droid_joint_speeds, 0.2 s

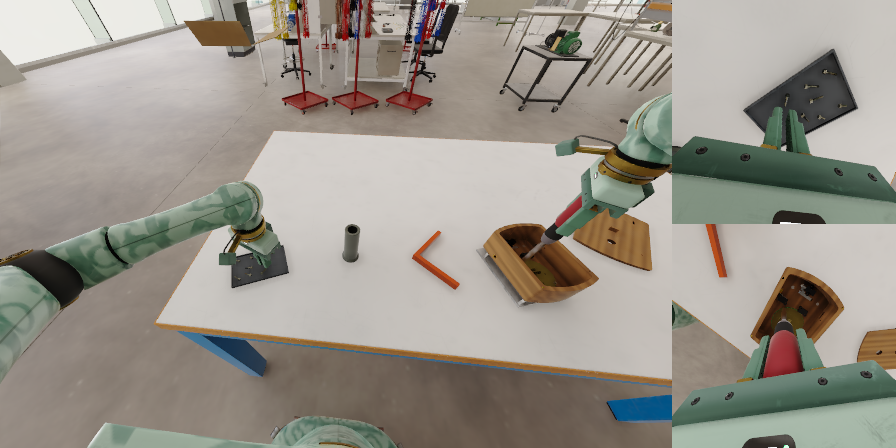R joints 84 62 -61 86 128 -130 8, 527 -430 962, 0 0 -100, 87 -50 0, 35. L joints 64 45 -67 104 101 -112 66, 479 226 798, 0 0 -100, 41 91 0, 8. Torso joints 266. Base. Head 6 48. Camera 175 7 1299, 67 6 -74, 10 -100 0

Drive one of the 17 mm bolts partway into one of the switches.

[0.00, -0.01, 0.00, -0.01, -0.01, 0.01, -0.01, 0.77, 0.00, 0.00, 0.00, 0.00, 0.00, 0.00, 0.00, 0.92, 0.000, 0.000, 0.000, 0.00, 0.00, 0.00]
